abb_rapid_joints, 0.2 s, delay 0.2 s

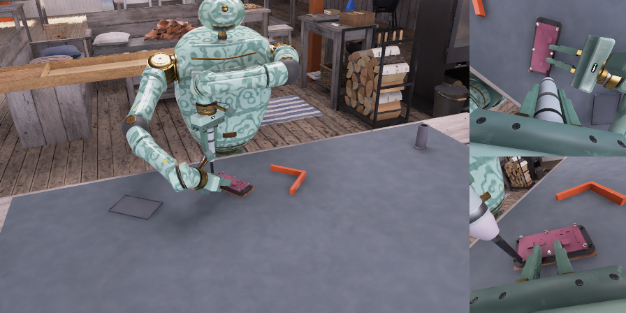R joints 78 27 -78 60 -85 108 -137, 513 -87 793, -53 69 -50, 79 62 1, 23. L joints 110 -9 -91 75 -119 109 87, 470 -119 911, 0 0 -100, 62 -79 0, 31. Torso joints 209. Base. Camera 1671 -249 1503, -87 15 -47, 20 98 -5
T_ROB_R: MoveAbsJ [78.2,26.8,-77.6,59.7,-84.9,108.2,-137.4], vmax, fine, tool0;
T_ROB_R: g_MoveTo 23.1;
T_ROB_L: MoveAbsJ [110.2,-9.1,-90.8,74.7,-118.9,109.1,86.6], vmax, fine, tool0;
T_ROB_L: g_MoveTo 31.4;
Set_torso [208.8];
Set_base [0.0,0.0,0.0];

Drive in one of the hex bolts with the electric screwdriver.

T_ROB_R: MoveAbsJ [78.1,26.7,-77.7,59.6,-85.1,107.9,-137.5], vmax, fine, tool0;
T_ROB_L: MoveAbsJ [109.7,-9.1,-91.0,74.6,-119.1,108.7,86.7], vmax, fine, tool0;
T_ROB_L: g_MoveTo 21.4;
